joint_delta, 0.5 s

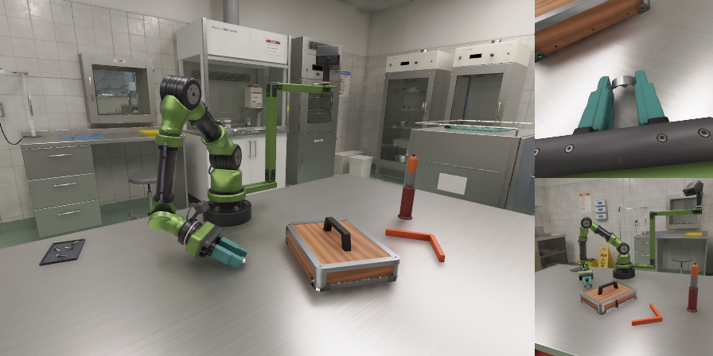R joints 54 46 -10 129 52 88 -22, 286 -135 19, 70 59 -40, 65 -76 1, 28. Camera 826 -476 386, -76 60 -25, 62 79 1

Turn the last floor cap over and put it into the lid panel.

R495493496503502496507515
